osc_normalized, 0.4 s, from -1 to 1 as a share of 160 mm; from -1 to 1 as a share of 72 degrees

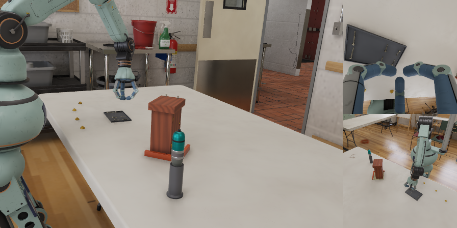R 486 125 94, -9 -27 -96, -18 -94 28, 15, tips 0 -15 133, 13 8 133, -13 8 133. Base. Camera -101 -1245 494, 50 81 -29, 86 -51 6

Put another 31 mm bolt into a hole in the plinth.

[-0.004, 0.335, -0.167, 0.112, -0.043, -0.180, 0.79, 0.000, 0.000, 0.000, 0.000, 0.000, 0.000, 0.000, 0.000, 0.000, 0.000, 0.000, 0.000]
